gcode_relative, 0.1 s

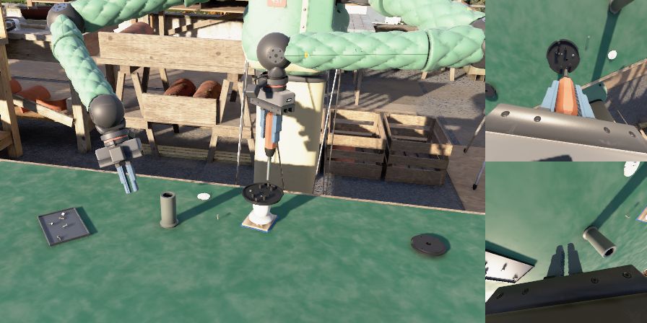R 744 -333 80, 24 35 -90, -31 91 27, 9. L 668 16 235, 0 -1 -100, -64 -77 0, 29. Base. Camera 1753 144 668, -89 -16 -42, -19 98 3

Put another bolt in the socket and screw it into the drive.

T1 G91 G1 X4.4 Y-16.2 Z-3.3 A-1.7 B3.5 C-1.2 S9.3
T2 G91 G1 X-0.2 Y-0.1 Z-0.4 A0.0 B0.0 C0.3 S0.0
